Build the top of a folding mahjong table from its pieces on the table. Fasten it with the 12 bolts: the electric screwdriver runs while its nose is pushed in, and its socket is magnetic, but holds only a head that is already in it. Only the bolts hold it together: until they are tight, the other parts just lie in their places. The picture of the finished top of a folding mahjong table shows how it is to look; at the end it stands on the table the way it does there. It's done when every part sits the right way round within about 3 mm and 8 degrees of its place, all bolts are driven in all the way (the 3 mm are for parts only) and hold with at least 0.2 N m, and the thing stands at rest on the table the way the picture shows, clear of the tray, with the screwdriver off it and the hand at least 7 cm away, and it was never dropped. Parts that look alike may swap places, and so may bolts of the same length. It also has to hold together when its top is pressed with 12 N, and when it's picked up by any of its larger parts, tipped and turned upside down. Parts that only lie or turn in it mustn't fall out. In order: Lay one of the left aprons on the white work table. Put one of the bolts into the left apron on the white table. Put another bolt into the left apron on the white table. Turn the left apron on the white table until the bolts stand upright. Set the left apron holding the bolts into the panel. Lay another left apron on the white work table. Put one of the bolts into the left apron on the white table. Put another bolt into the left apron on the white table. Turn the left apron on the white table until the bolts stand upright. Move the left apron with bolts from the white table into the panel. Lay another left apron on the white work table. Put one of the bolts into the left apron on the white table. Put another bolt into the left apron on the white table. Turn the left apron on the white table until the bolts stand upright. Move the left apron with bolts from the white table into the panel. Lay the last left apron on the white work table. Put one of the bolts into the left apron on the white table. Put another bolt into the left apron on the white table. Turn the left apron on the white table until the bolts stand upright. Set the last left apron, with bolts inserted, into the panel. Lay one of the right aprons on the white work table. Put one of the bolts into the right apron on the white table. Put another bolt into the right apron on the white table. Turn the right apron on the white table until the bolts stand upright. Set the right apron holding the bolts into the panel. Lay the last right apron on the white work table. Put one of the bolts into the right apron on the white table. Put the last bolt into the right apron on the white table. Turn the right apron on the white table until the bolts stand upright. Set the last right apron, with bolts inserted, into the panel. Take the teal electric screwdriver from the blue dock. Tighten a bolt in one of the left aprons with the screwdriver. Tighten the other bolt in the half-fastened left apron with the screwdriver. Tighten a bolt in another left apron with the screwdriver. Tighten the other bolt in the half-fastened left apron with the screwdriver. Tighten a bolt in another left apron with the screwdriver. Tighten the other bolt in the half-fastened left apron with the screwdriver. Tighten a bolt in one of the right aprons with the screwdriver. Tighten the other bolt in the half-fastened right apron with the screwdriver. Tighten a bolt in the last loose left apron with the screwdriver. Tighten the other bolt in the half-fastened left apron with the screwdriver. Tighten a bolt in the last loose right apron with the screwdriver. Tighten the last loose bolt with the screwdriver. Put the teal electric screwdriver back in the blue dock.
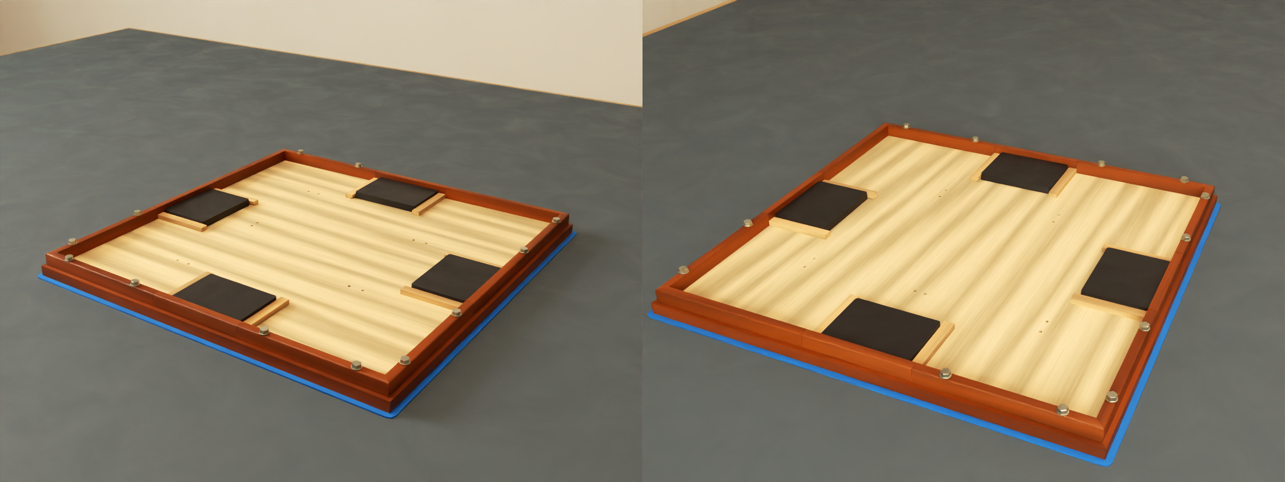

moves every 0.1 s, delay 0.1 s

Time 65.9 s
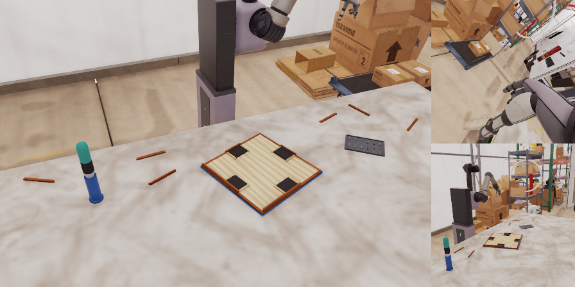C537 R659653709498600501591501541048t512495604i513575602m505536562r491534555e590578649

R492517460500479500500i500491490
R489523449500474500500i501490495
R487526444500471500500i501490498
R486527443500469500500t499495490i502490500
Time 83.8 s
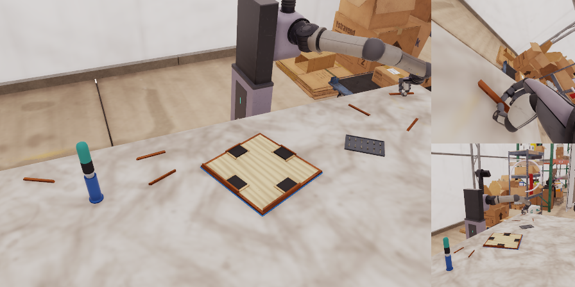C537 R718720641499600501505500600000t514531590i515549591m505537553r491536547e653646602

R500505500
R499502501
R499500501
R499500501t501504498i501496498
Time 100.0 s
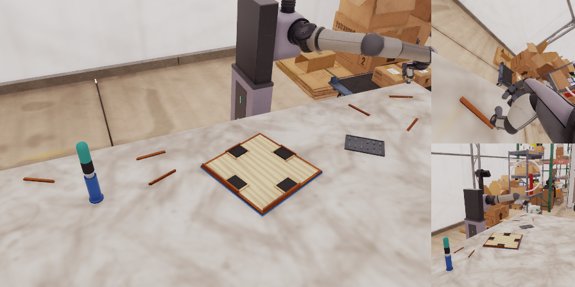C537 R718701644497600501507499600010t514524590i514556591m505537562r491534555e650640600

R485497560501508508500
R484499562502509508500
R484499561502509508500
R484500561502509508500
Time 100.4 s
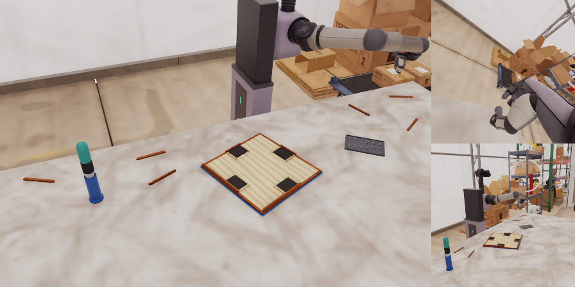C537 R712699663488599502516500599010t514524590i514556591m505537562r491534555e653636604

R485500560502509508500t500502500i500498500
R484500551503509507500t500501500
R483500536503510506500t501504499i501496499m500500499r500500499
R482500506502511504500t501506498i501494498m500500497r500500497
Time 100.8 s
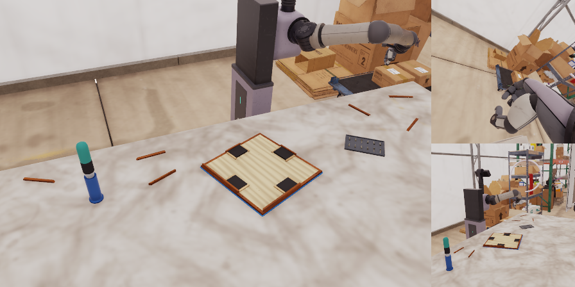C537 R706699685478597506528500596008t514525590i515554591m505537562r491534555e658631614

R481499476501511502500t501506498i501495498
R480499453500511501500i500496499m500500497r500500498
R478499444500511500500t500503499i500497499m500500497r500500498
R480499447500510500500r500500498
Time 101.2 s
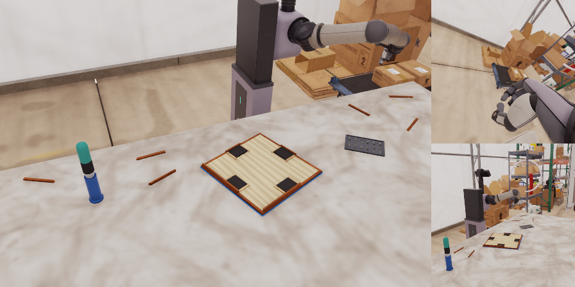C537 R700699680476597510540500592000t515530588i516549590m505537559r491534553e652631606

R482499454500509500500t499496502i499504502m500500505r500500503e458533457
R484499459500508500500t499495503r500500504e458559460
R485500466500506500500
R488500471500505500500
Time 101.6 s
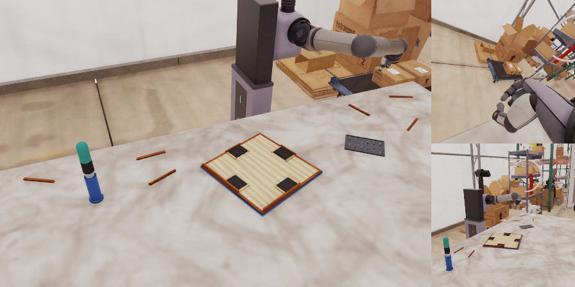C537 R694699661478597514551499586003t515528590i515552591m505536562r491534555e634650586

R490501474499505501500
R491501473498506501500
R488500468498507501500e473531497
R484500457499508501500e464525495
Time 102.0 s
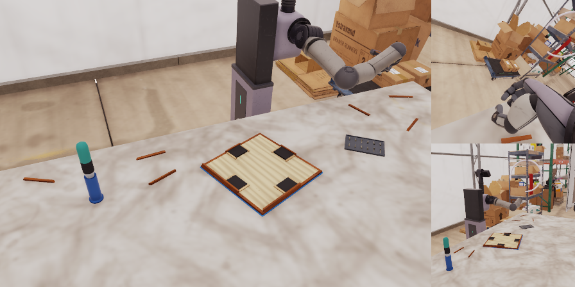C537 R690699652479597516556499583005t514527591i515552591m505536562r491534555e625672585

R481500447499510501500
R479499441499511500500
R478499439499512500500
R478499439499512500500
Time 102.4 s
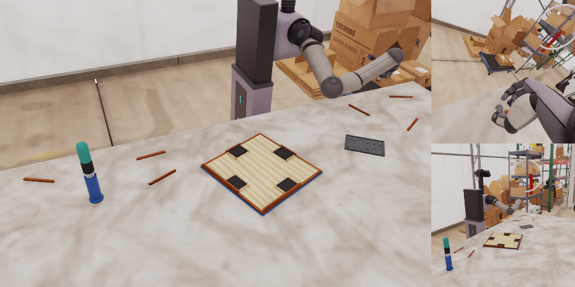C537 R685699637481596518564499577005t514527591i515552591m505536562r491534555e614679584

R478499439499512501500
R478500440499512501500
R478501440499511501500e474510505
R478501440499511501500
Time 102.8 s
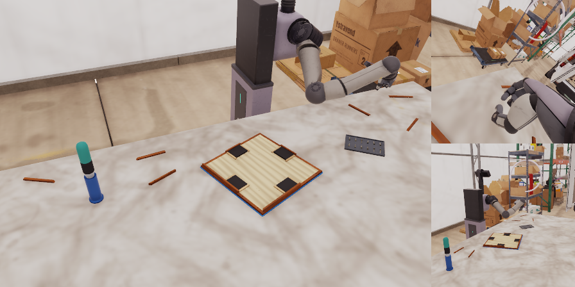C537 R678699613484597521576499565005t514527591i515552591m505537562r491534555e599686586

R479500440499511501500
R479500440499512501500
R478500440499512500500e481491498
R478499441499512500500
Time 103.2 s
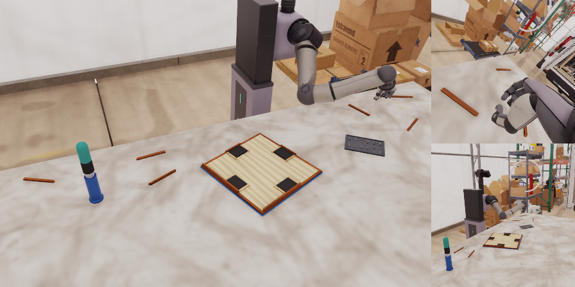C537 R671699592487597522584499554005t514527591i515552591m505537562r491534555e592687587

R478498441499511500500
R478498442499511500500
R479499442499511500500
R479499442499512501500e502489495
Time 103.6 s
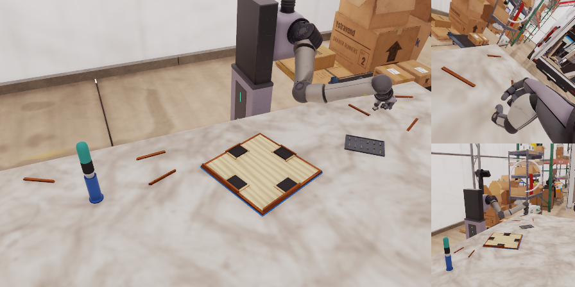C537 R664699571491597524591499542005t514527591i515552591m505537562r491534555e588683585

R480499443500512501500
R480501445500511501500
R483506452499510500500
R488515467499507500500
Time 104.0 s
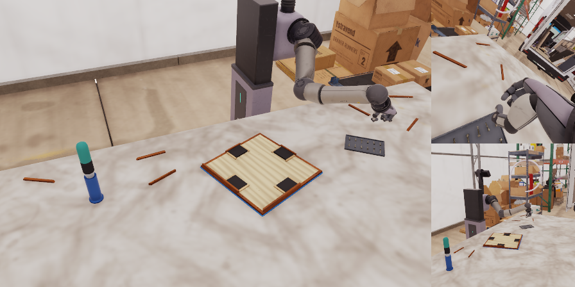C537 R658699553493596525595499530005t514527591i515552591m505536562r491534555e590679584

R494523481
R498529493e504509503
R500530498
R501528501
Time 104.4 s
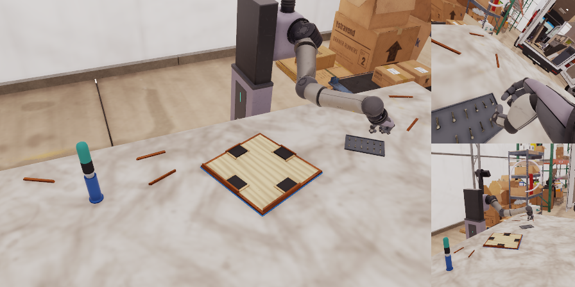C537 R655706544495597525597499524005t514527591i515552591m505537562r491534555e591678583

R500522501
R500515502
R500509502
hold
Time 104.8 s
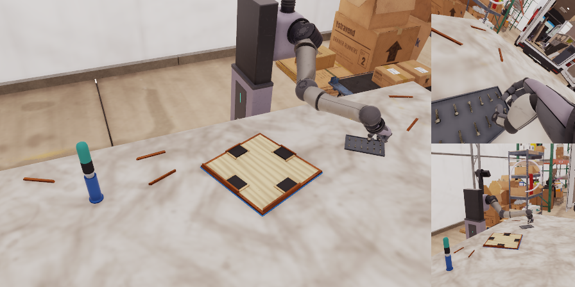C537 R655714544495597525597499524005t514527591i515552591m505537562r491534555e592681584

R501501501
hold
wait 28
R499500503
R498502507
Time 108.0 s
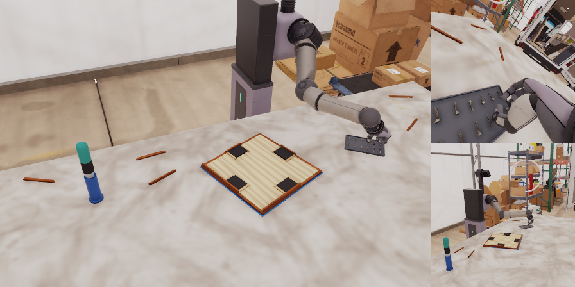C537 R655716544495597525597499524005t514527591i515552591m505536562r491534555e592682584

R495506513
R492511519
R492514520e484517512
R494514515
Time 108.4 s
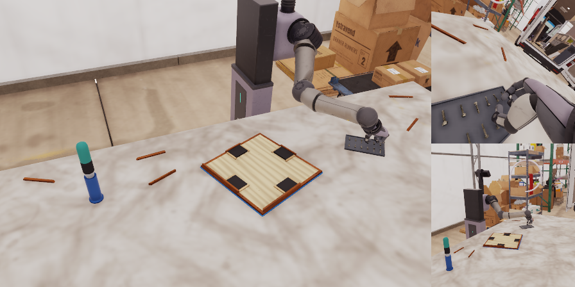C537 R654718547495597525597499524005t514527591i515552591m505537562r491534555e588684586

R498511508
R500507503
R500504501
R500502501
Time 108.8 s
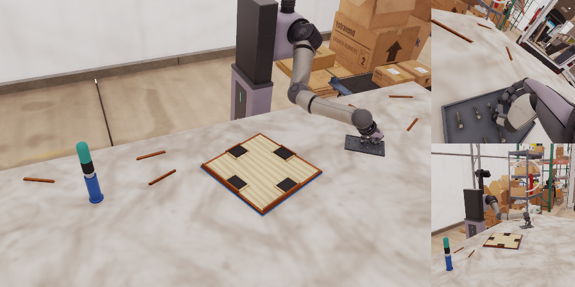C537 R652722551495597525597499524005t514527591i515552591m505536562r491534555e585688589

R500501501
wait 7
Rt500501500i500499500
R500501501t500504499i500498499m500500499
Rt501506498i501496498m500500497r500500497
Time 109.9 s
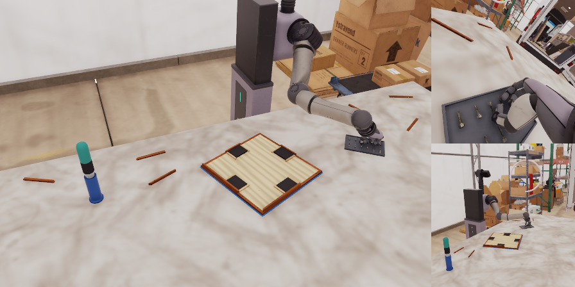C537 R652723551495597525597499524005t515527590i515552592m505537562r491534555e585688589

R501500501t501507498i501495498
Rm500500497
R501499501t500503499i500497499m500500497r500500498
Rt500503499i500497499r500500498
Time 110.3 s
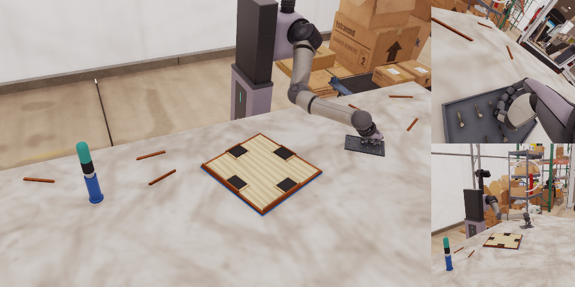C537 R652723551495597525597499524000t516535588i516547590m505536559r491534552e585688589

R500500501m500500497r500500498
R500501501t500503499i500497499r500500498
Rm500500497r500501498
R500501501t500502500i500498500r500501498
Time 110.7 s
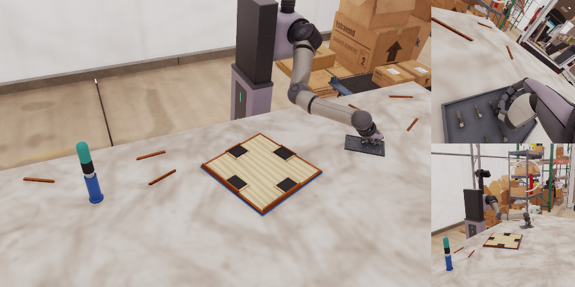C537 R652723551495597525597499524000t515535589i516547590m505537556r491534550e585688589

Rt500501500i500499500m500501498
Ri500498500r500501499
Rt500503498i500497499
Rr500501499
Rt500504498i500496499
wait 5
R500500501
R500498501
R500496501
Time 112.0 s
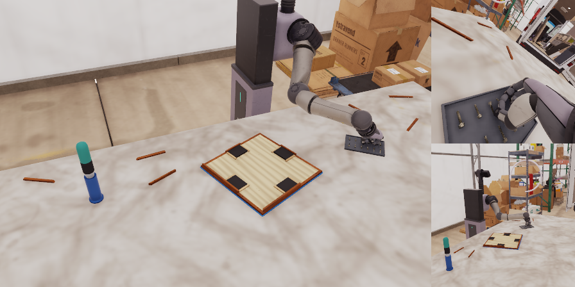C537 R652723551495597525597499524000t515535589i516546590m505538553r491536547e585688589

R500493501
R500492501t501505498i501496498
R500493501
hold
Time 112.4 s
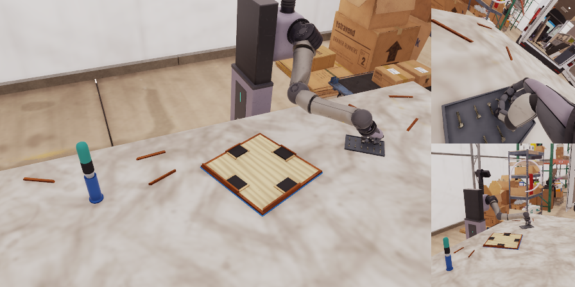C537 R652721551495597525597499524000t515535589i516546590m505538553r491536547e585687588

hold
hold
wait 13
R501497502t500504498
R502493503t500503498i500497499
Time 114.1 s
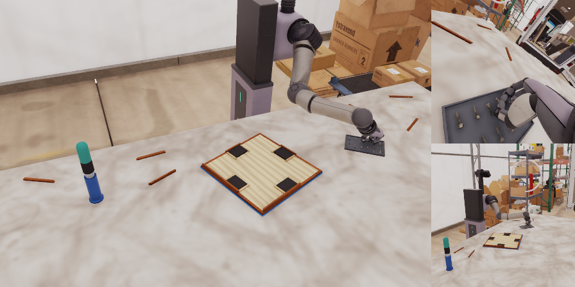C537 R652721550495597525597499524000t515535589i516546591m505538553r491536547e585687588

R506489507499500500500t500502499i500498499
R515488517499501500500
R526491528498502500500i500499499m500500501r500499501e500508504
R535495538498503500500m500500502
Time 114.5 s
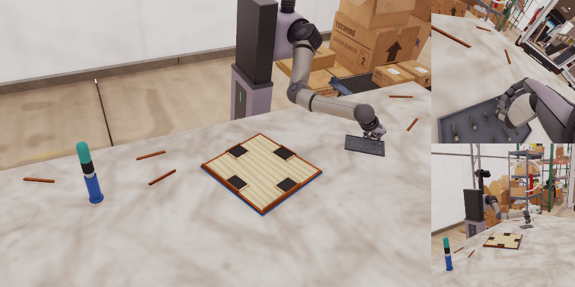C537 R655717554495597524597499523000t515535590i516546591m505538553r491536547e584687588

R540498543498504500500t501501499i500499500r500499502e505512506
R541498545498504499500m500500502
R541499545498504499500e505501500
R541499545498504499500r500500501e504487492
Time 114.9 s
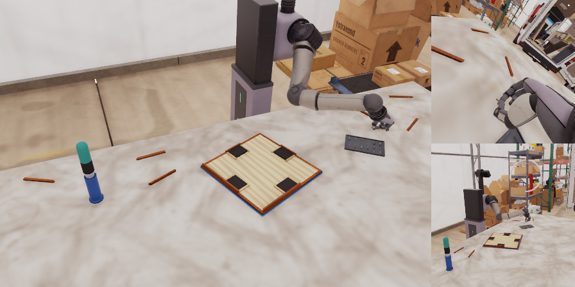C537 R668717568496597522598500519000t516535589i516547591m505537555r491535549e585690590

R542500546499504499500m500500501
R542500546499504499500
R542500546499504499500r500500501
R542499545498504500500
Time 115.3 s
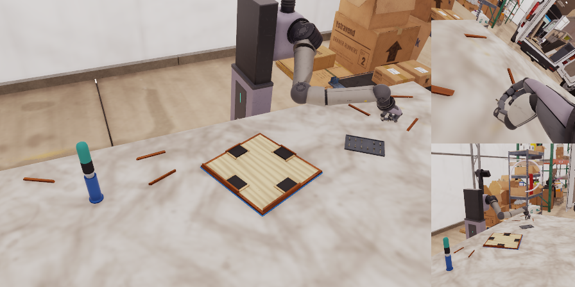C537 R684717586497598520599500514000t516535589i516546591m505537556r491535550e590686587

R542498545498504500500
R542498545498504500500e535490492
R542499545498504499500
R542499545498504499500
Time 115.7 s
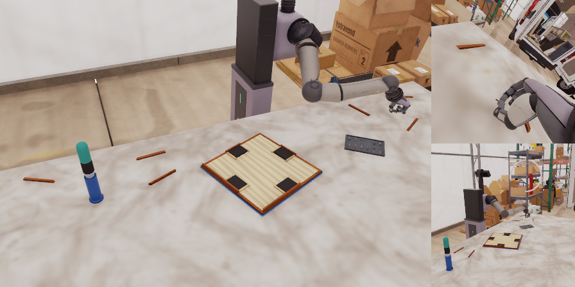C537 R698717601497598518600501509000t516535589i516546591m505537556r491535551e602682584

R542499545498504499500e545480496
R542499545498505499500
R541500544498505499500
R538499541498504499500
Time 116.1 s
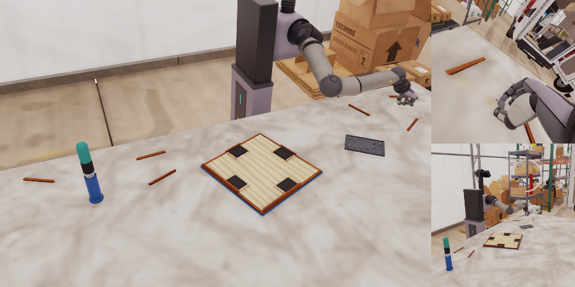C537 R711717615498599516600501504000t516535589i516546591m505537556r491535551e614676583

R535499536498503500500t499501500
R531500533498504500500
R529503531
R522507527t500501500
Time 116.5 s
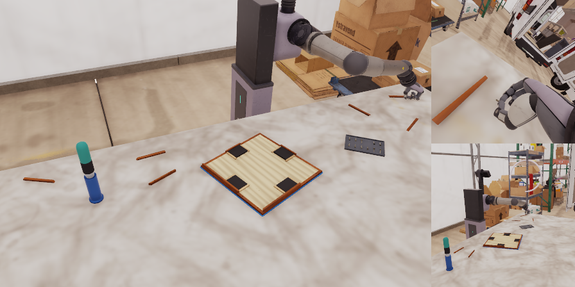C537 R722717628499599513600501499000t515535590i516546591m505537556r491535551e634653586

R512512520i500498499
R504511511
R500507504
hold
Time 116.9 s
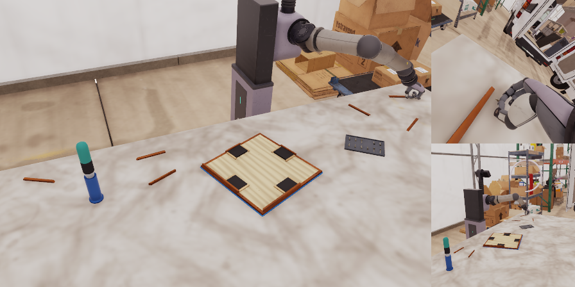C537 R727722634499599513600502498000t515535590i516546591m505537556r491535551e646641596

hold
hold
hold
Rt501502499
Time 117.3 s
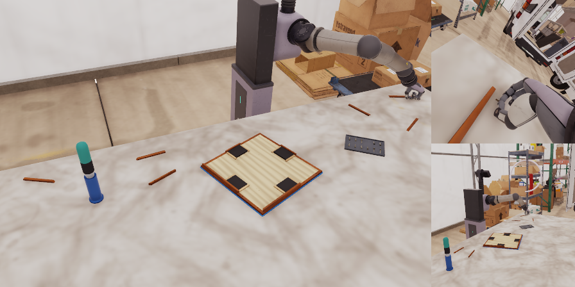C537 R727722634499599513600501498000t515535590i516546591m505537556r491535551e646641596

hold
hold
hold
hold
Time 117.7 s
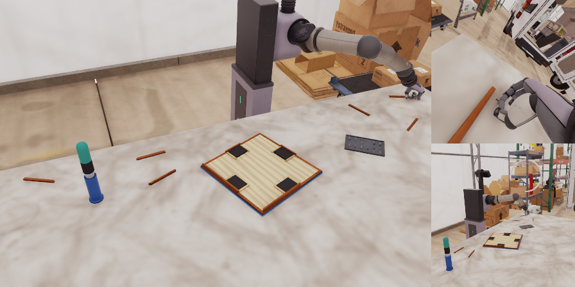C537 R727722634499599513600501498000t515535590i516546591m505537556r491535551e646641596

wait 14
R500500501
R500501502
R500503504
R500503505500499499500
R500504506500498499500
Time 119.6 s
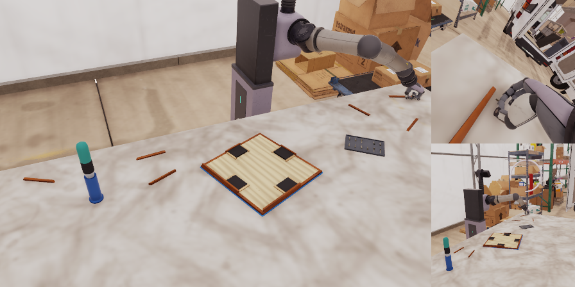C537 R727723635499599513600501498000t515535590i516546591m505537556r491535551e647641597

R500502505
R500501505
R499500504
R498499504
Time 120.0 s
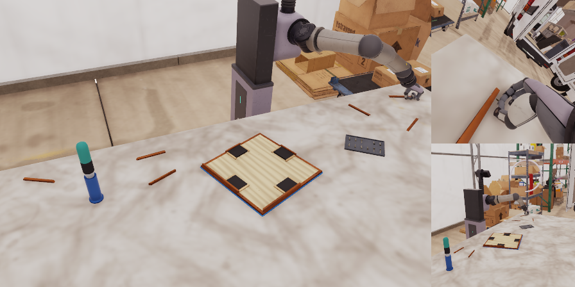C537 R727724636499599513600501500000t515535590i516546591m505537556r491535551e648641598

R498498503
hold
R499498502
R499499502
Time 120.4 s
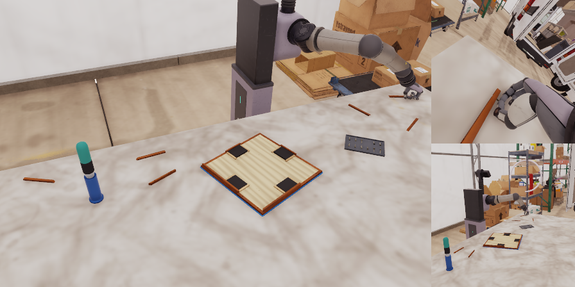C537 R727723637499599513600501500000t515535590i516546591m505537556r491535551e648641598

R500500503
R500501503
R500500503
R500500503
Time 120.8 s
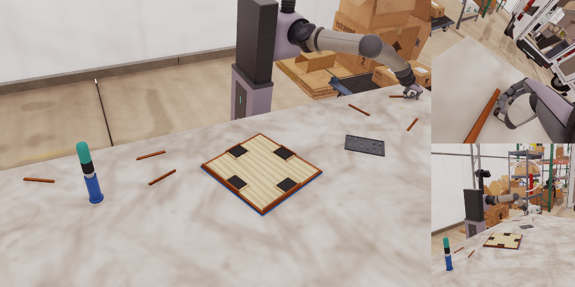C537 R727724638499599513600501500000t515535590i516546591m505537556r491535551e648641598

R500499503
hold
hold
R499499501
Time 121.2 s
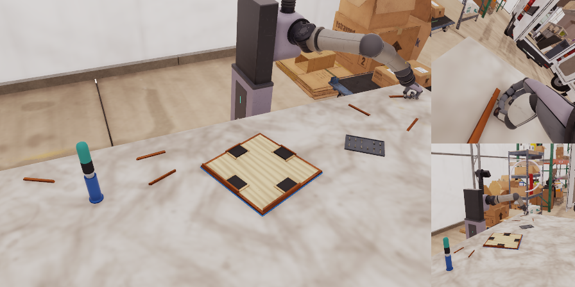C537 R727724638499599513600501500000t515535590i516546591m505537556r491535551e649641599

hold
hold
hold
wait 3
Ri500499500
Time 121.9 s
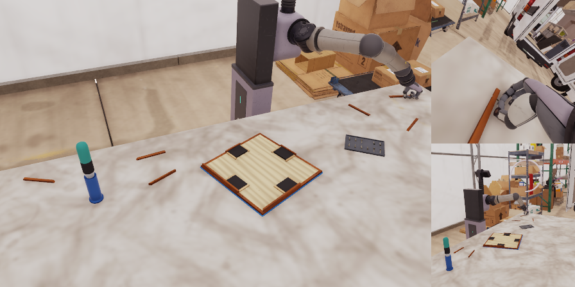C537 R727724639499599513600501500000t515535590i516546591m505537556r491535551e649641599

hold
hold
hold
hold
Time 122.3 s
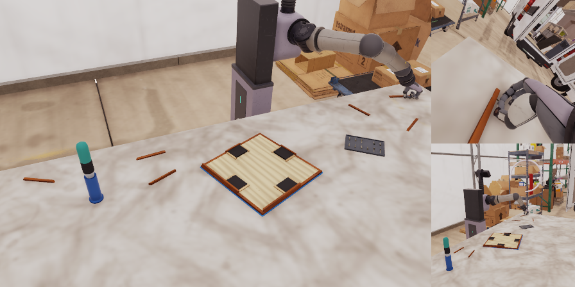C537 R727724639499599513600501500000t515535590i516546591m505537556r491535551e649641599

R499499499
R500499498500499500500
R500499496500498500500
R500498496500496500500
R500497497500493500500
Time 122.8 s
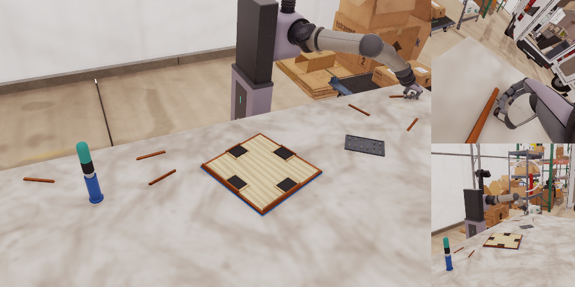C537 R727724638499599514600501501000t515535590i516546591m505537556r491535551e648641599

R500496498500492500500
R500497499500493500500t500502499
R500497500500495500500
R500498500
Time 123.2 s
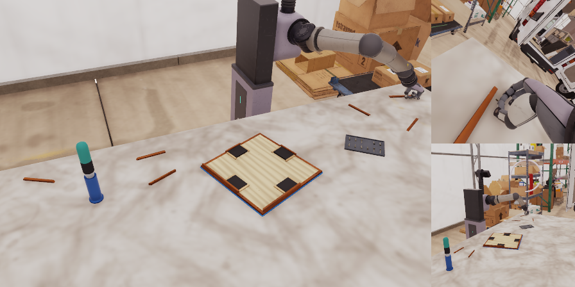C537 R727723637498599514600501510000t515535590i516546591m505537556r491535551e648640598

Ri500498499
hold
hold
hold
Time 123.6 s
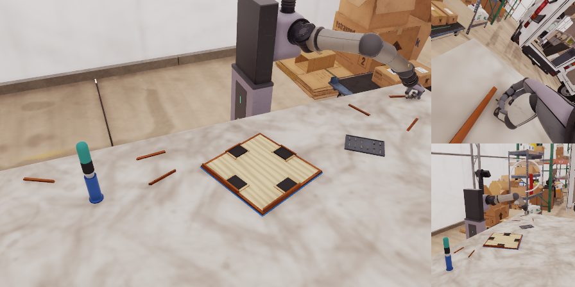C537 R727722636498599514599501511000t515535590i516546591m505537556r491535551e648640598

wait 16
R499500501
R499500502
R499501503
R500502504
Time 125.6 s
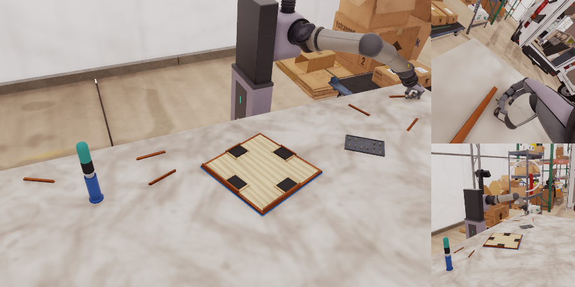C537 R727723637498599514599501511000t515535590i516546591m505537556r491535551e648640598

R500502504
R501502504
R500501504
R500500504
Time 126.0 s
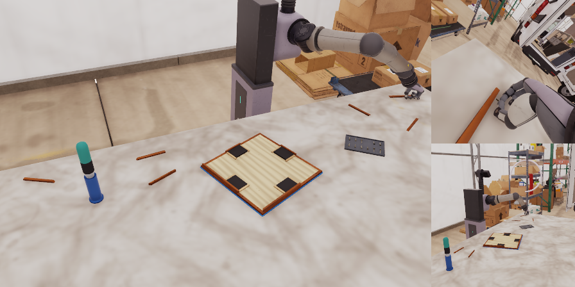C537 R728724638498599514599501511000t515535590i516546591m505537556r491535551e649640600

R499499504
R498498503
hold
R498498501
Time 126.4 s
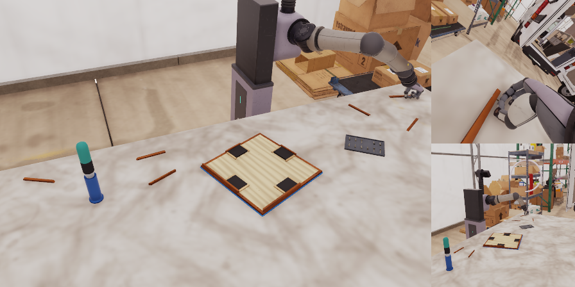C537 R727724639498599514599501511000t515535590i516546591m505537556r491535551e649639600

R499499502
hold
R500500503
R500500503
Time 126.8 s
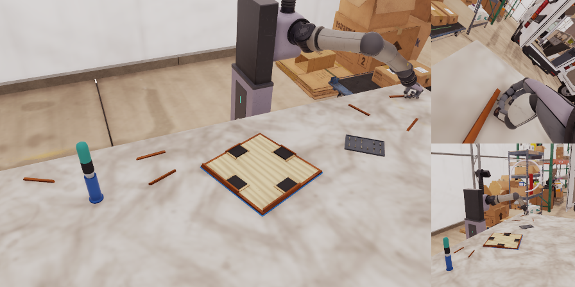C537 R727723639498599514599501511000t515535590i516546591m505537556r491535551e649639600

R500500503
hold
R499500502
R499500502
